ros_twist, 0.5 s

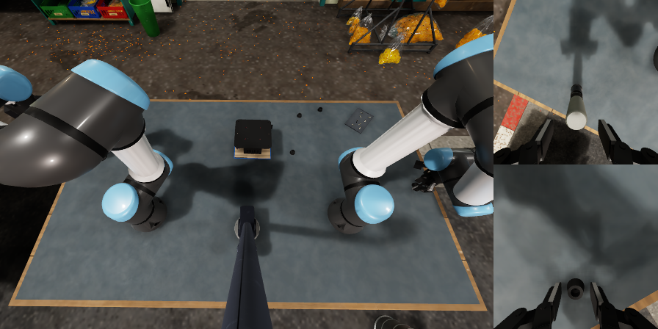R 198 -767 26, 0 0 -100, 82 -57 0, 41. L 334 713 254, 1 0 -100, -88 -47 -1, 63. Camera -99 1 842, 43 0 -90, 1 -100 0

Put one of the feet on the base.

right_twist: {linear: {x: 0.000, y: 0.000, z: 0.000}, angular: {x: 0.00, y: 0.00, z: 0.00}}
right_gripper: {position: 0.001}
left_twist: {linear: {x: 0.000, y: 0.000, z: 0.000}, angular: {x: 0.00, y: 0.00, z: 0.00}}
left_gripper: {position: 0.063}
